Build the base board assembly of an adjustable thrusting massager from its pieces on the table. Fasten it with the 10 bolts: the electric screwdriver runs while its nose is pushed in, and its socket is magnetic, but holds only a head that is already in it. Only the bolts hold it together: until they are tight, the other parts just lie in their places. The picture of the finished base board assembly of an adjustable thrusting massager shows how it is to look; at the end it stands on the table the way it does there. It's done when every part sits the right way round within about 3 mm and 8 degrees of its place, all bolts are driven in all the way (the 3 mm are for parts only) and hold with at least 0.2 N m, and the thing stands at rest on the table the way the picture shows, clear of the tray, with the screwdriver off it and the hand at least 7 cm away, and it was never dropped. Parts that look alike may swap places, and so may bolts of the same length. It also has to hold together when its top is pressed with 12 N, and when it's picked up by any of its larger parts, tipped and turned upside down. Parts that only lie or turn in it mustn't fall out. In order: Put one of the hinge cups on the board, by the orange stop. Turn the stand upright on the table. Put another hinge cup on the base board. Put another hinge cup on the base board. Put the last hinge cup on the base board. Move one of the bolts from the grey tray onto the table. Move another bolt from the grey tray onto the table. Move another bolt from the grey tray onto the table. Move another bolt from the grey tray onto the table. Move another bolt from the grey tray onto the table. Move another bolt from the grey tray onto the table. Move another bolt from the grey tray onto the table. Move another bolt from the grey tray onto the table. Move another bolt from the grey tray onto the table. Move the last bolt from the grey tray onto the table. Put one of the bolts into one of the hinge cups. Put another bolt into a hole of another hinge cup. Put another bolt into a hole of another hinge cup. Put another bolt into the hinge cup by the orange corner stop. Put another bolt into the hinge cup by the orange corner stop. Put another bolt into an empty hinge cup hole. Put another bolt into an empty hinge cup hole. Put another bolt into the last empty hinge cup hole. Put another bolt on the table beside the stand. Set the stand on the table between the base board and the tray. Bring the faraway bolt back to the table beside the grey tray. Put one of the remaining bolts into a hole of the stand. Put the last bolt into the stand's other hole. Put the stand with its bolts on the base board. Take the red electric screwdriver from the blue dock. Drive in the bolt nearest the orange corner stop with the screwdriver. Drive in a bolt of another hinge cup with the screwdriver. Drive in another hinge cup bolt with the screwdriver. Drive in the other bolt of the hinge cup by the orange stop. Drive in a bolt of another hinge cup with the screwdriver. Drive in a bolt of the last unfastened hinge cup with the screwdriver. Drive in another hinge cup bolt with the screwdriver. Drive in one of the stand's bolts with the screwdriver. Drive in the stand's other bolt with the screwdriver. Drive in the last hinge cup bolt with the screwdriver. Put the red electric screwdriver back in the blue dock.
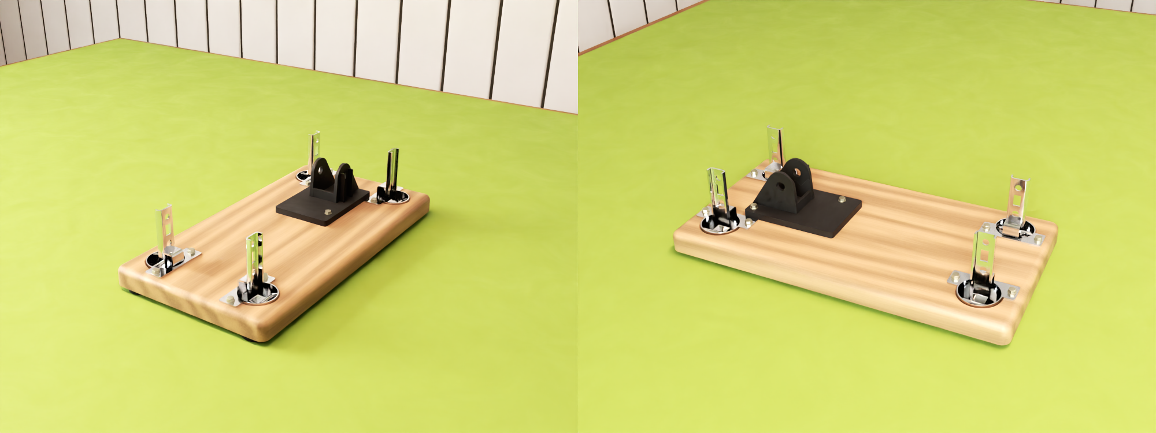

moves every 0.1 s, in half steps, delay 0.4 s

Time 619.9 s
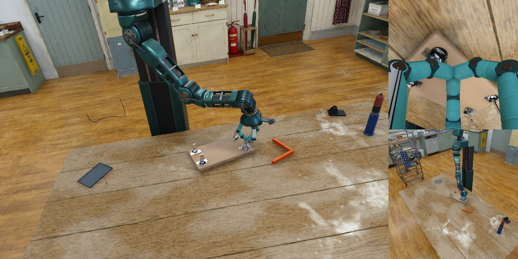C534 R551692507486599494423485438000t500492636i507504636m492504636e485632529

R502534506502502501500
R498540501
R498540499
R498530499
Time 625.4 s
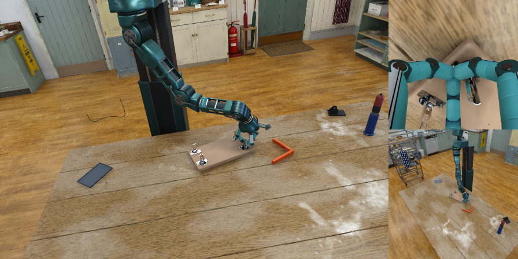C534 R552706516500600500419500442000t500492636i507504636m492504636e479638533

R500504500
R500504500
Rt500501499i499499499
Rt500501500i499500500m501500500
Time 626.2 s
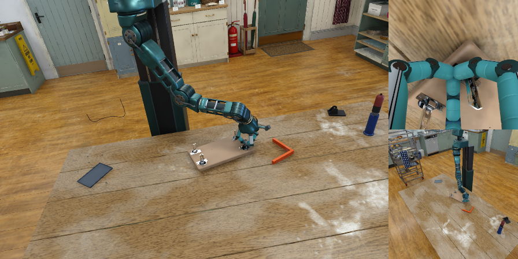C534 R553707516500600500419500442000t500492636i507504636m492504636e479638533

hold
Ri501501501
Rt500497500i503502501m498501500
hold
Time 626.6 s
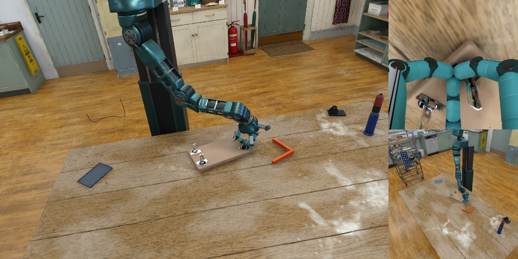C534 R553707516500600500419500442005t500490637i509505636m490506636e479638533

R500498500501500502500t500497500i503502500m497502500
R500496500503500510500t500497500
R502494499505500517500t500498500i502501500
R504494499506500519500
R502494499505500515500
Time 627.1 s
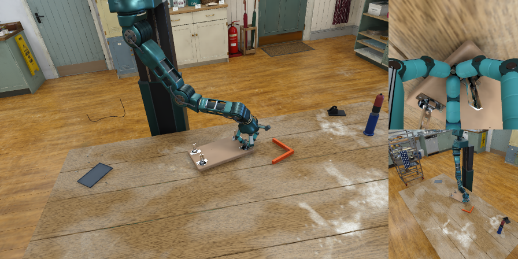C534 R553707516500600500419500442010t500486637i512507637m489507636e479638533

R499492498501500504500
R498488499498500492500
R496488501496500487500
R496488501496500487500
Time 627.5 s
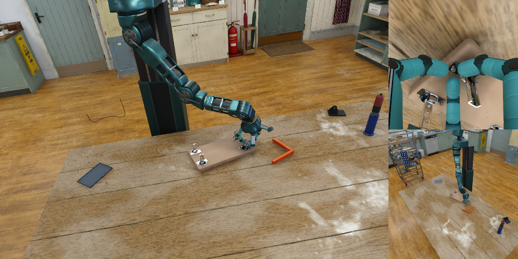C534 R553706516488599503419492441015t500484637i514508637m487508636e486633531

R498490501496500487500
R498492501497500489500
hold
R500498500499500498500
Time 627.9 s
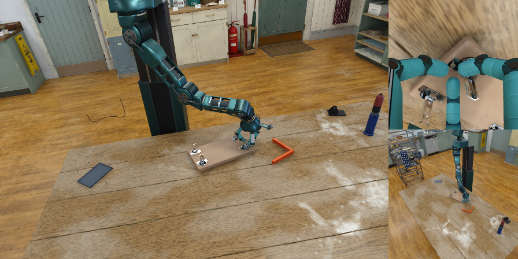C534 R552704516494600502419496442015t500484637i514508637m487508636e483635532

hold
R500500500
hold
hold
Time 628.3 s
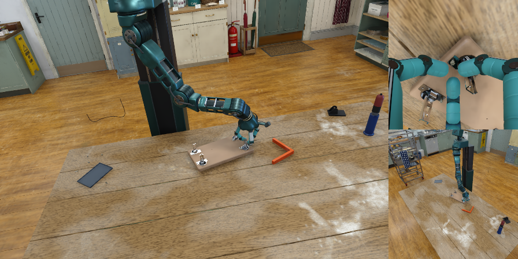C534 R552702516500600500419500442015t500484637i514508637m487508636e478639534

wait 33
R500496500
R500488500
R500478500
R500464500
R496458499
R487464498500502500500
R475472495500506500500
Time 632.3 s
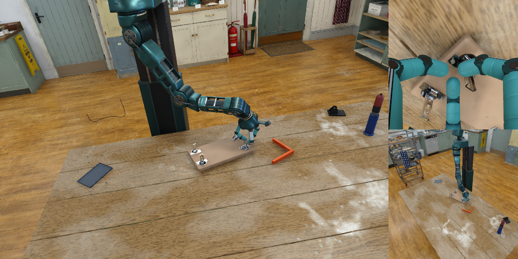C534 R553701516500600500419500442015t500484637i514508637m487508636e478639534

R457476490499510498500
R435480486499514498500
R417486481499516498500
R406492478498520499500
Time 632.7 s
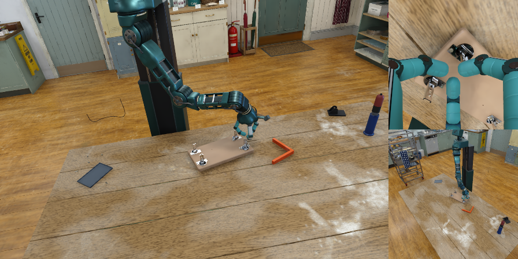C534 R551693516501600500418500442015t500484637i514508637m487508636e477640534

R401496478498522499500
R399496478498520499500
R397500479497520497500
R397502477499522496500
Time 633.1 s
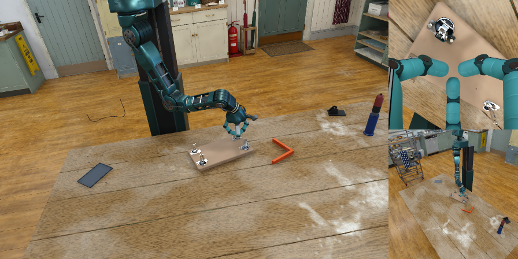C534 R536689512503600499412502452015t500484637i514508637m487508636e465646537

R397504477499522498500
R399504476498522499500
R399504476498522499500
R399504478499522498500
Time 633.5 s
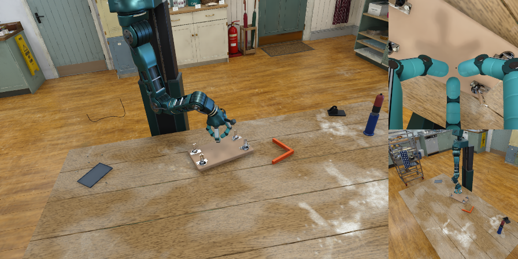C534 R513688508506600496406504467015t500484637i514508637m487508636e448651544

R399506478499520498500
R401508478497520497500
R401508478497522497500
R399508478499522498500
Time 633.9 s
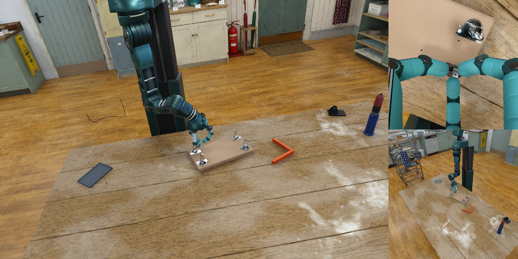C534 R491689502507600495402506483015t500484637i514508637m487508636e436653554

R399510476499522498500
R398512473499522498500
R395510471499520498500
R395510471501520498500
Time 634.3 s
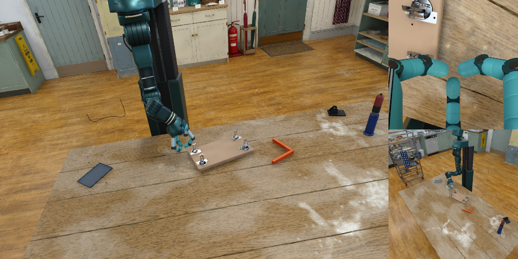C534 R469690498510599492401510499015t500484637i514508637m487508636e434652564

R398510473501522496500
R398512473501522496500
R395514471501522498500
R396516473501520498500
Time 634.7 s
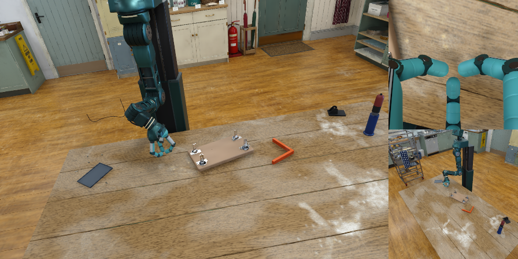C534 R447692493512599490402514515015t500484637i514508637m487508636e438652564

R398516474501520498500
R399516476501522498500
R399518478501522496500
R399518478501522496500
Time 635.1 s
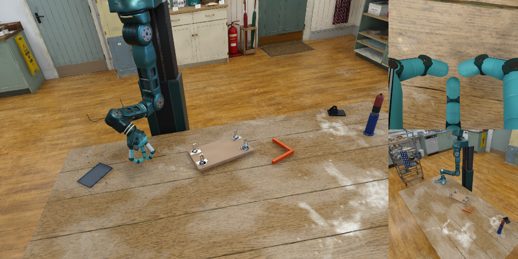C534 R425694487515598489406518531015t500484637i514508637m487508636e437653554

R401518476501520496500
R403522475501520496500
R408530478501520498500
R424532483501516498500
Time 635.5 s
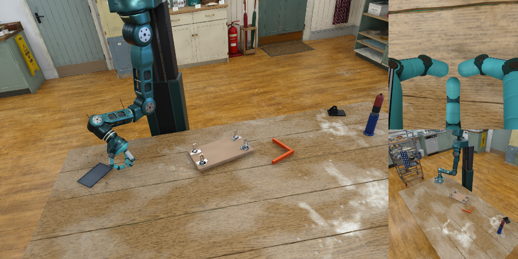C534 R403698482517598487413521545015t500484637i514508637m487508636e427652544

R451530490500510500500
R475524493
R493514498501502502500
R499506498
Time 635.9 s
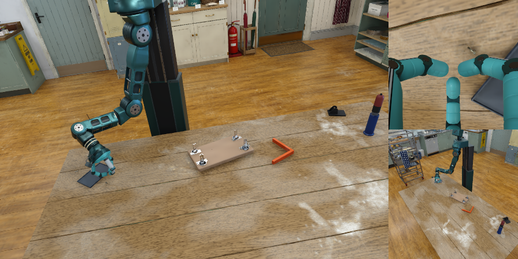C534 R383704477519597485422524558015t500484637i514508637m487508636e413647536

R502502499500500500500
hold
R500500500
hold
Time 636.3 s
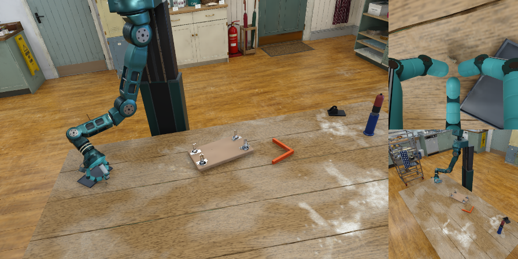C534 R378708476519597485424524561015t500484637i514508637m487508636e407645533

R500500500
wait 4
R500502500
R503508497500498500500
R505516494500496500500
R504520493500496500500
R502520493500496500500
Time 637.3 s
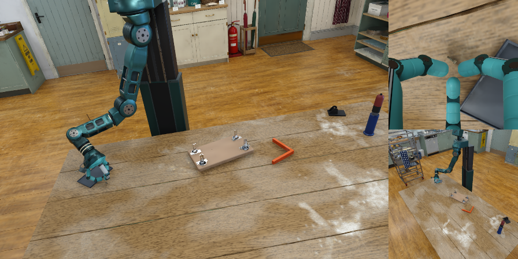C534 R378709476519597485424524560015t500484637i514508637m487508636e407645533

R501516498
R500512500
R500508500
R500504500
